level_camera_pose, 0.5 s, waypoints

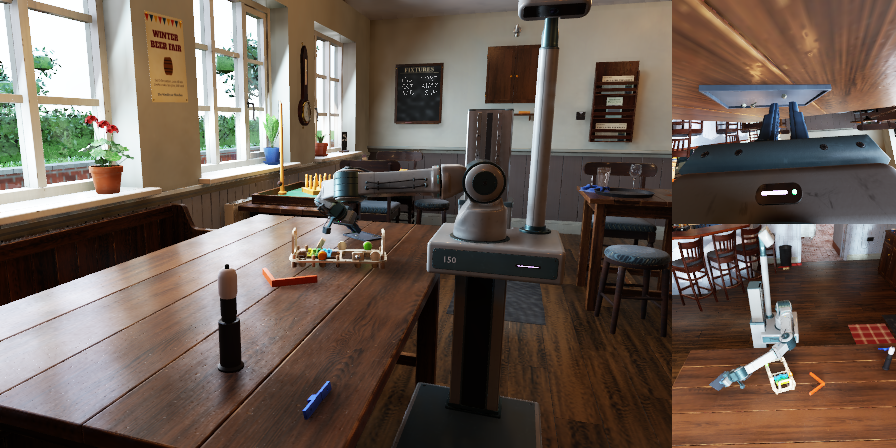R 80 414 1982, 52 62 59, -75 0 66, 13. Base. Camera 444, 0 19 98, 100 0 0
R520603745552562559425500566013 B500500500

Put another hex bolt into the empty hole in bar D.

R520607745552561559425500566013
